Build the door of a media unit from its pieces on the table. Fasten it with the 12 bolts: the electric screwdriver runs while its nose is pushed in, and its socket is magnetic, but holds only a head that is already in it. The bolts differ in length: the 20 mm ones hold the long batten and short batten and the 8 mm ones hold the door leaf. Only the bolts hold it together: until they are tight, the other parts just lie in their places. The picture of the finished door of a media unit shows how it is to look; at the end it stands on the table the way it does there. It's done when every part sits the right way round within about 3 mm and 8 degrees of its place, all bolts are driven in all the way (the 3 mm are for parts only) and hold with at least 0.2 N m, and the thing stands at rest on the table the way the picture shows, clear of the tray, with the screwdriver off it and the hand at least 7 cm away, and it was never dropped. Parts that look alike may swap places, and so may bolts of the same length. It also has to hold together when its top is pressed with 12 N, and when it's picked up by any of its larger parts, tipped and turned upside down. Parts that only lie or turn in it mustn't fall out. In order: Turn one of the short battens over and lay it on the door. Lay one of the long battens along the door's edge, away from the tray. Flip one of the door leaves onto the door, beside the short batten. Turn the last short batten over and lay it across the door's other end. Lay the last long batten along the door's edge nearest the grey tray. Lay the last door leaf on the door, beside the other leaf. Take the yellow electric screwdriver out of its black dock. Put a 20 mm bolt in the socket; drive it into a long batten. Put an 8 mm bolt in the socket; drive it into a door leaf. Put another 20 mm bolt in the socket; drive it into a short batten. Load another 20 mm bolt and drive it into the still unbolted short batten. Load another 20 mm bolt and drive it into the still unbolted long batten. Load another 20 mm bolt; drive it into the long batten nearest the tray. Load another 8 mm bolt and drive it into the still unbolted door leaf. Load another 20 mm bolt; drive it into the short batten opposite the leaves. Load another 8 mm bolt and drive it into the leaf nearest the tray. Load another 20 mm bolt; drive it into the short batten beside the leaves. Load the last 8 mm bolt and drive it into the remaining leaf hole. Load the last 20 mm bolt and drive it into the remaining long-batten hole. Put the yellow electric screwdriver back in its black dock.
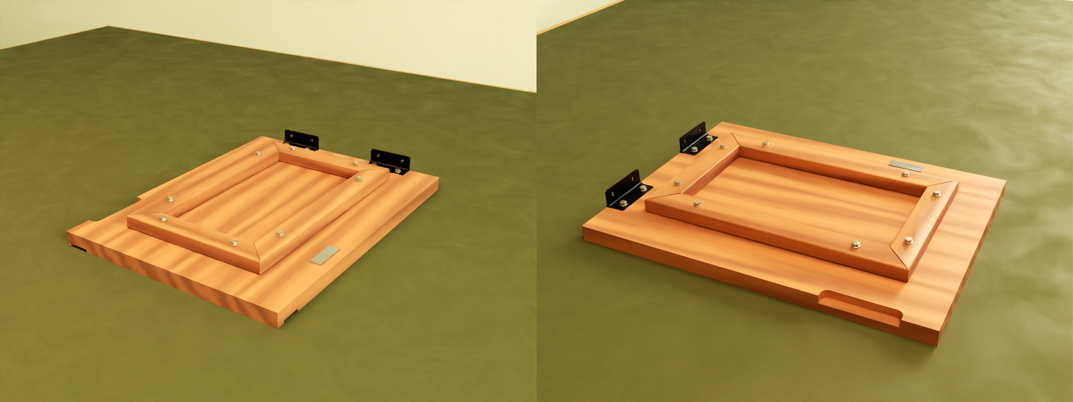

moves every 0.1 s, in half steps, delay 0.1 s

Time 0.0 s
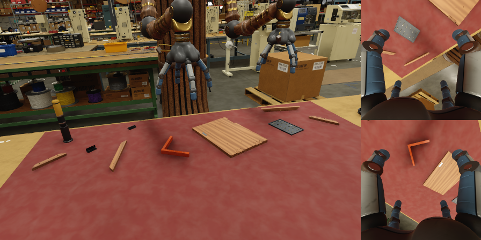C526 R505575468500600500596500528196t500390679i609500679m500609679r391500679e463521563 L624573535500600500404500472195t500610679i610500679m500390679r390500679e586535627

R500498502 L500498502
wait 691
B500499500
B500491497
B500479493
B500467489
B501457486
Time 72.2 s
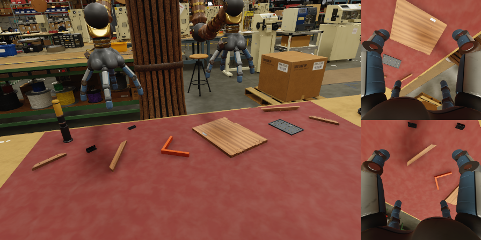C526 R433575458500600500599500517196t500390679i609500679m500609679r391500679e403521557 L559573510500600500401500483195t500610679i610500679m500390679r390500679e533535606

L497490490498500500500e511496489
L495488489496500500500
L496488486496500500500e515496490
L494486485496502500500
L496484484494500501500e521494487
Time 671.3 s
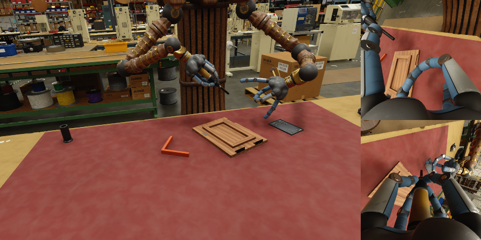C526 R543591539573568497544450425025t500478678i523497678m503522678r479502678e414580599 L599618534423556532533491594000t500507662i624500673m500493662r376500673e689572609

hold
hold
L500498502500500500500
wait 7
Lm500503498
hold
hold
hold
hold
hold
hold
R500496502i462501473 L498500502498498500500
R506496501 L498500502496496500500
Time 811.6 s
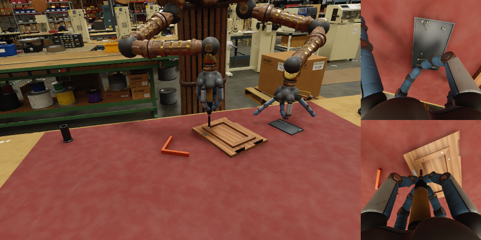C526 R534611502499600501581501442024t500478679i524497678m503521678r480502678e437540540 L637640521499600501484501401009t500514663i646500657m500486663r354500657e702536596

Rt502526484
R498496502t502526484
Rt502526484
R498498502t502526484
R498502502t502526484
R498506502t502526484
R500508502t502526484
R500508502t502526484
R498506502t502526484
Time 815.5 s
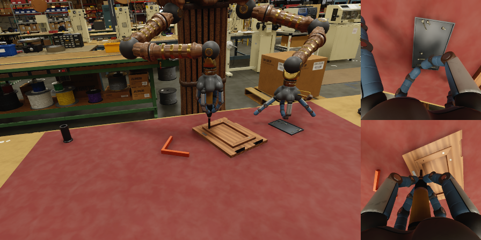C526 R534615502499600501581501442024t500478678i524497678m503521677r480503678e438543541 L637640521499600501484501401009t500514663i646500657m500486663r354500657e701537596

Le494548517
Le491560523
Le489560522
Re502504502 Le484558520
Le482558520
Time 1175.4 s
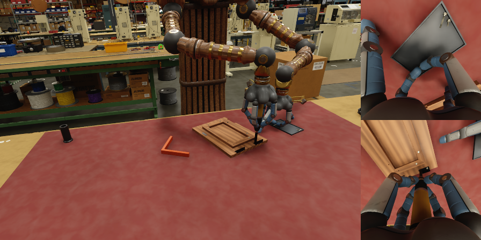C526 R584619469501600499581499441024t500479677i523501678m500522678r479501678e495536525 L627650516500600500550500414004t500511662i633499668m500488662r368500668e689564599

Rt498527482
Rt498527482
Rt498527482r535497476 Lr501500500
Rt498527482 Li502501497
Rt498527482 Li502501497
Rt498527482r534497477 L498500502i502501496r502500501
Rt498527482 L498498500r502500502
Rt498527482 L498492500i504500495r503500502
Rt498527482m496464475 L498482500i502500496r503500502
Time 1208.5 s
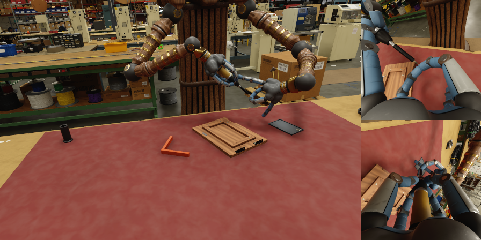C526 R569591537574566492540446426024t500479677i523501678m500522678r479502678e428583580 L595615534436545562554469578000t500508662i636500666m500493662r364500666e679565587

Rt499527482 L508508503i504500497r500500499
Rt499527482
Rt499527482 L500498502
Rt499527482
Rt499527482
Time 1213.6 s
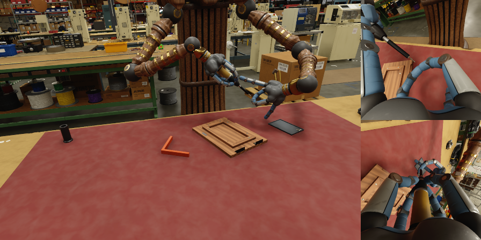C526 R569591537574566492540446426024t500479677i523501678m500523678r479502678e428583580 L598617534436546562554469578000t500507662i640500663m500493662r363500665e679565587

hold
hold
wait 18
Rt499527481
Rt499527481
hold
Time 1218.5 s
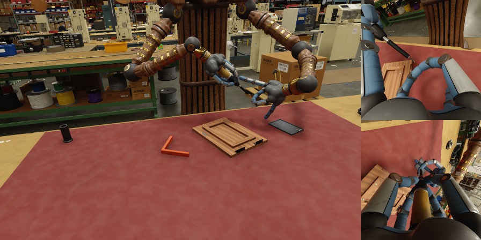C526 R569591537574566492540446426024t500479677i523501678m500523678r479502678e428583580 L598617534436546562554469578000t500507662i640500663m500493662r363500665e679565587

R462498505t499527481e470486520 L518494500t500507501i505500496m500493501r492500493e503488494
R446498504500500502500t499527481 L528494499500500498500t500512501m500487501r492500493
R443496493499500506500t499527482 L539496491499496490500t500515501i504500496m500484501
R449498478499498510500t499527482 L550502482498492480500t500511500
R464504454498496518500t499527482 L561508468494486468500
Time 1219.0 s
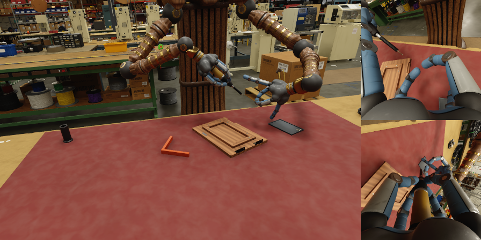C526 R559590537573567491541446426024t500479677i523501678m500523678r479502678e420580586 L604617533437548561552467579017t500519663i643500660m500482663r355500658e681563588

R484508431499494526500t499527482 L565516458493480457500i505500496m500497500e525448489
R504510413498492531500t499527482 L569520451492474449500
R514510402496492535500t499527482e548416367 L570524449489470445500i503500497
R518510399496492537500t499527482 L570526447485466443500
R516508399496492537500t499527482 L568526447481464444500e524448495
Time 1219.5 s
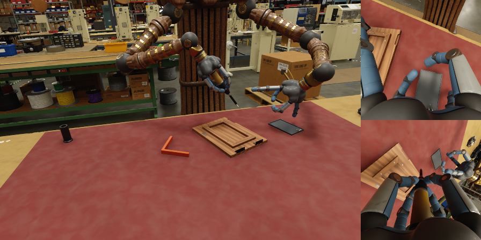C526 R555594517556583495557457430024t500479677i523501678m500523678r479502678e424563563 L622623521451574546518457588030t500525663i646500657m500475663r354500657e689550586

R514508398496492537500t499527482e580414396 L568524447480460448500
R514506396498492536500t499527482 L570524447476458451500
R516508395498490536500t499527482e603422415 L569528451474460455500
R518512397498490536500t499527482 L563530454473460459500
R515514406498492532500t499527482e610442442 L552530460476466467500
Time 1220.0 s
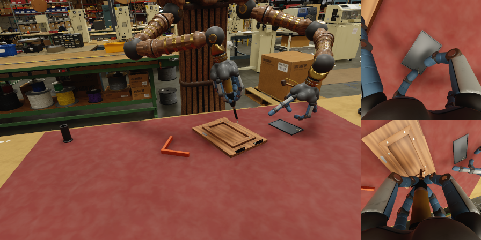C526 R559598485522598499576482437024t500479677i523501678m500522678r479502678e454537532 L644633503484598515463480591030t500525663i646500657m500475663r354500657e695538587

R513518422497494529500t499527482 L539526469481474474500
R507522441497494523500t499527482 L522522481486484484500
R503526461498496514500t499527482 L509516493491492491500
R498522480497498508500t499527482 L502508500
R496518497t499527482
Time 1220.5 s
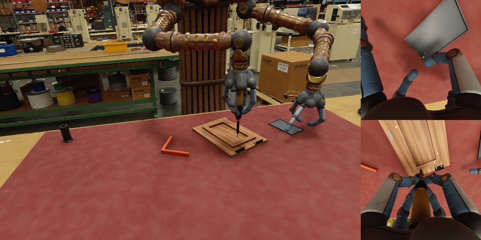C526 R562605468502600500581499442024t500479677i523501678m500523678r479502678e473531525 L653639496500600501445499584030t500525663i646500657m500475663r354500657e695538588

Rt499527482
R496502502t499527482
Rt499527482
Rt499527482
Rt499527482
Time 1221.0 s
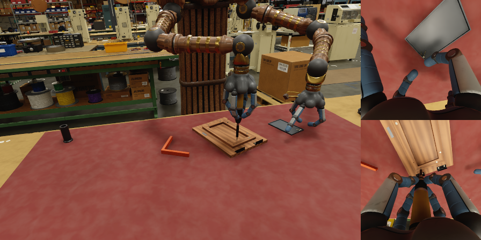C526 R561607467501600499582499442024t500479677i523501678m500523678r479502678e473532525 L653639496500600500445500584030t500525663i646500657m500475663r354500657e695538588

Rt499527482
Rt499527482
Rt499527482
Rt499527482
Rt499527482
Rt499527482
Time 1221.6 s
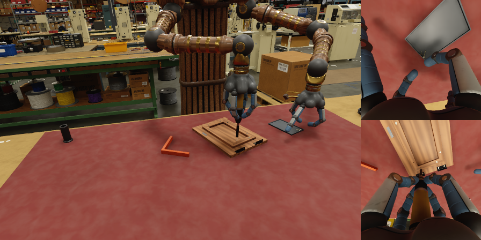C526 R561607467501600499581499442024t500479677i523501678m500523678r479502678e473532525 L653639496500600500445500584030t500525663i646500657m500475663r354500657e695538588

Rt499527482
Rt499527482
Rt499527482
Rt499527482
Rt499527482
Rt499527482
Rt499527482
Rt499527482
Rt499527482
Rt499527482
Rt499527482
Rt499527482
Rt499527482
Rt499527482r535499477
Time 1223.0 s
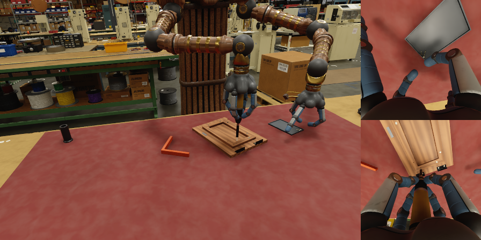C526 R561607467501600499581499442024t500479677i523501678m500523678r479502678e473532525 L653639496500600500445500584030t500525663i646500657m500475663r354500657e695538588

Rt499527482
Rt499527482
Rt499527482
Rt499527482
Rt499527482
Rt499527482
Rt499527482
Rt499527482
Rt499527482
Rt499527482
Rt499527482m499463475
Rt499527482
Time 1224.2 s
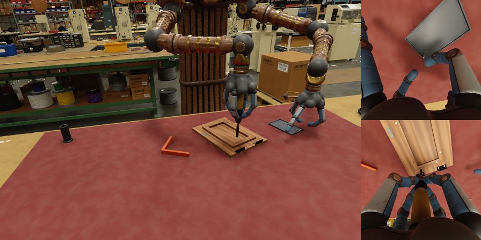C526 R561607467501600499581499442024t500479677i523501678m500523678r479502678e473532525 L653639496500600500445500584030t500525663i646500657m500475663r354500657e695538588

Rt499527482
Rt499527482
Rt499527482
Rt499527482
Rt499527482
Rt499527482
Rt499527482
Rt499527482
Rt499527482
Rt499527482
Rt499527482
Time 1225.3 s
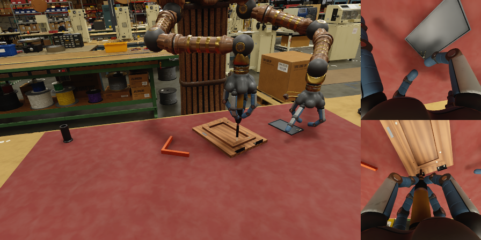C526 R561607467501600499581499442024t500479677i523501678m500522678r479502678e473532525 L653639496500600500445500584030t500525663i646500657m500475663r354500657e695538588

Rt499527482
Rt499527482
Rt499527482e506496497
R496500502t499527482 Le495498491
R496504502t499527482r535498477
R498508502t499527482
R498506502t499527482r535498476
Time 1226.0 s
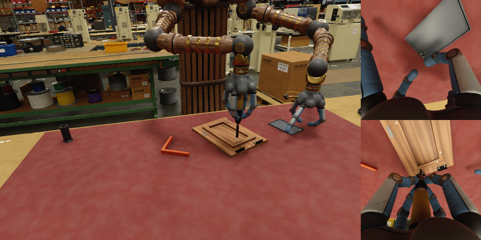C526 R561608467501600499581499442024t500479677i523501678m500522678r479502678e472532525 L653639496500600500445500584030t500525663i646500657m500475663r354500657e695537587

R498502502t499527482
Rt499527482
Rt499527482
Rt499527482
Rt499527482
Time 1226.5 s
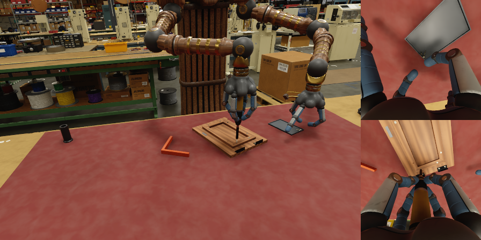C526 R561609467501600499581499442024t500479677i523501678m500522678r479502678e473533525 L653639496500600500445500584030t500525663i646500657m500475663r354500657e695538587

Rt499527482
Rt499527482
Rt499527482
R496498500t499527482
R496500500t499527482
R496502500t499527482
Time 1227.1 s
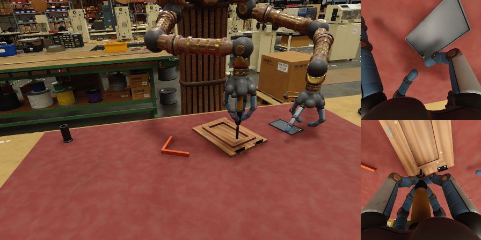C526 R561610467501600499581499442024t500479677i523501678m500522678r479502678e473533525 L653639496500600500445500584030t500525663i646500657m500475663r354500657e695538587

R498502502t499527482
R498502502t499527482
R498504502t499527482
Rt499527482
Rt499527482
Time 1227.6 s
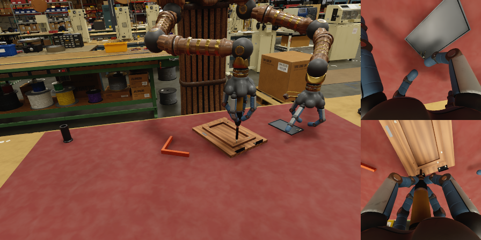C526 R561610467501600499581499442024t500479677i523501678m500522678r479502678e473533526 L653639496500600500445500584030t500525663i646500657m500475663r354500657e695538587

Rt499527482r535499476
Rt499527482
Rt499527482
Rt499527482
R498498502t499527482
R498492502t499527482
R498492504t499527482
Rt499527482m499463474
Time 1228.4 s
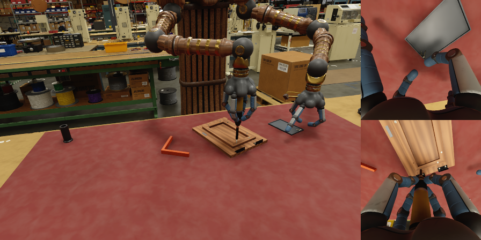C526 R561610467501600499581499442024t500479677i523501678m500522678r479502678e473533525 L653639496500600500445500584030t500525663i646500657m500475663r354500657e695538587

Rt499527482
R498496502t499527482
R498498502t499527482
R498502502t499527482
R498504502t499527482
R498502502t499527482
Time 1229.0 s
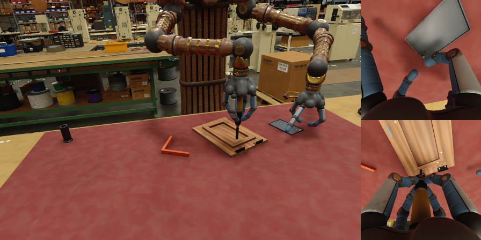C526 R561610467501600499581499442024t500479677i523501678m500522678r479502678e473534526 L653639496500600500445500584030t500525663i646500657m500475663r354500657e695538587

Rt499527482
R498498502t499527482
Rt499527482
Rt499527482
Rt499527482
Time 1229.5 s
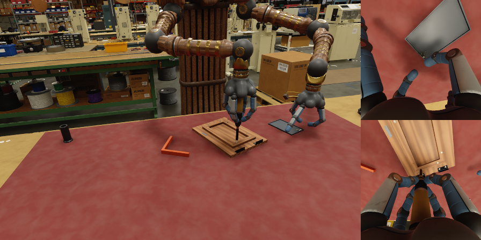C526 R561611467501600499581499442024t500479677i523501678m500522678r479502678e473534526 L653639496500600500445500584030t500525663i646500657m500475663r354500657e695538587

Rt499527482
Rt499527482
R498498502t499527482
R498502502t499527482
R496506502t499527482
R496506502t499527482
R496506500t499527482
R498504500t499527482
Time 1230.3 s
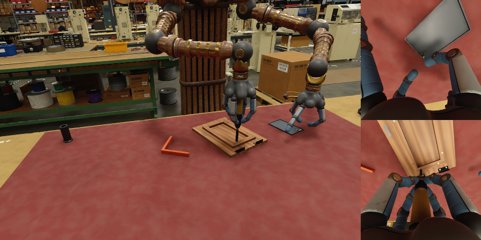C526 R561613467501600499581499442024t500479677i523501678m500522678r479502678e473535526 L653639496500600500445500584030t500525663i646500657m500475663r354500657e695538587

R498504502t499527482i467499479
R498508502t499527482e510500499
R498510502t499527482
R498510502t499527482
R498510502t499527482
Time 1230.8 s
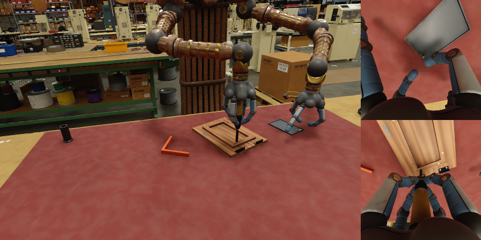C526 R561614467501600499581499442024t500479677i522501678m500522678r479502678e474535526 L653639496500600500445500584030t500525663i646500657m500475663r354500657e695538587

R496510502t499527482
R496510502t499527482
R496512502t499527482
Rt499527482
R496514502t499527482
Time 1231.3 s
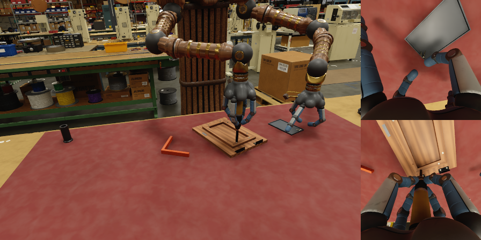C526 R561615467501600498582498442024t500479677i523501678m500522677r479502678e474535526 L653639497500600500445500584030t500525663i646500657m500475663r354500657e695538587

Rt499527482
R496516502t499527482m499464475
Rt499527482
R496518502t500524485i464499476m500464476r537498474
Ri464499475m500464475
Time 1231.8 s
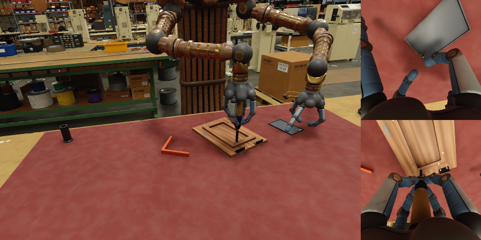C526 R561615467501600498582498442024t500479677i523501678m500522677r479502678e474536526 L653639497500600500445500584030t500525663i646500657m500475663r354500657e695538587

R498518502
R496520502
R496520502
R496522502
hold
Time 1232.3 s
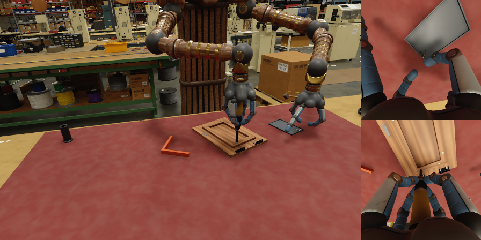C526 R561615467501600499581499442024t500479677i522501677m500522677r479501678e474536526 L653639497500600500445500584030t500525663i646500657m500475663r354500657e695538587

R496522502
hold
R496522502
hold
hold
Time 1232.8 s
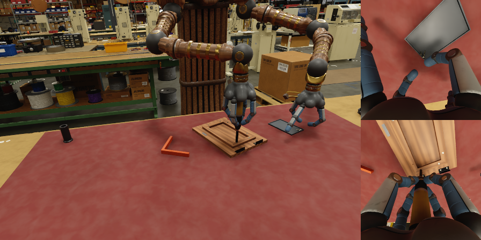C526 R561615467501600499581499442024t500479677i522501677m500522677r479501678e474536526 L653639497500600500445500584030t500525663i646500657m500475663r354500657e695538587

hold
hold
hold
hold
hold
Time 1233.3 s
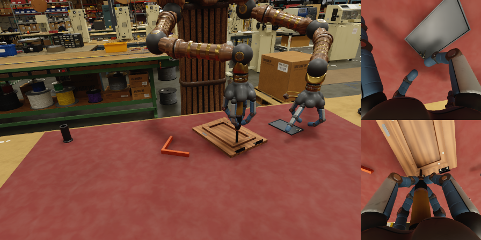C526 R561615467501600499581499442024t500479677i522501677m500522677r479501678e474536526 L653639497500600500445500584030t500525663i646500657m500475663r354500657e695538587

hold
hold
hold
hold
hold
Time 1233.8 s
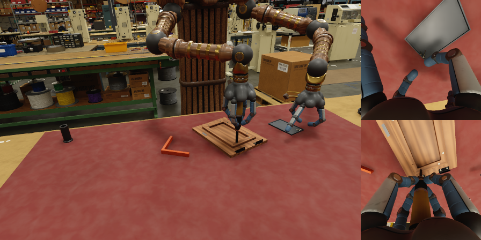C526 R561616467501600499581499442024t500479677i522501677m500522677r479501678e474536526 L653639497500600500445500584030t500525663i646500657m500475663r354500657e695538587

hold
hold
hold
hold
hold
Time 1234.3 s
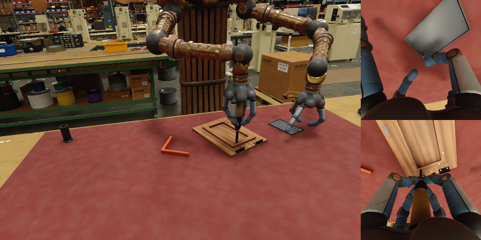C526 R561616467501600499581499442024t500479677i522501677m500522677r479501678e474536526 L653639497500600500445500584030t500525663i646500657m500475663r354500657e695538587

hold
hold
hold
hold
hold
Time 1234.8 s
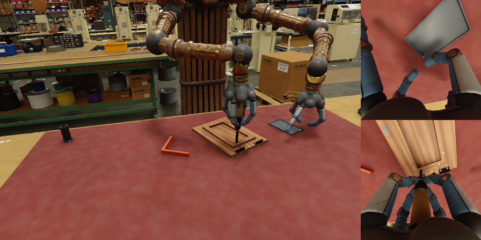C526 R561616467501600499581499442024t500479677i522501677m500522677r479501678e474536526 L653639497500600500445500584030t500525663i646500657m500475663r354500657e695538587

hold
hold
hold
hold
hold
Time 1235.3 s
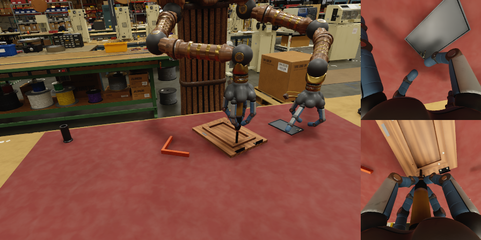C526 R561616467501600499581499442024t500479677i522501677m500522677r479501678e474536526 L653639497500600500445500584030t500525663i646500657m500475663r354500657e695538587

hold
hold
hold
hold
hold
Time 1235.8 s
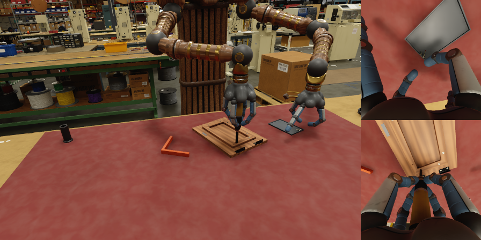C526 R561616467501600499581499442024t500479677i522501677m500522677r479501678e474536526 L653639497500600500445500584030t500525663i646500657m500475663r354500657e695538587

hold
hold
hold
hold
Rr536498474
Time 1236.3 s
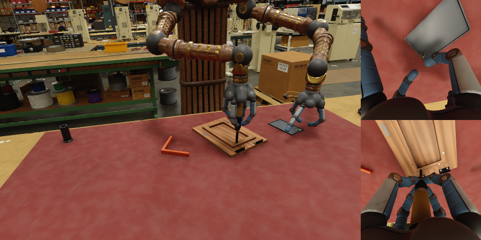C526 R561616467501600498582499442024t500479677i523498678m503522677r481504678e474536526 L653639496500600500445500584030t500525663i646500657m500475663r354500657e695538587

R498514504i463504475m493464476r533494476
L498500502
L498504500
Rr535495475 L498512498
Ri463502475 L498520498
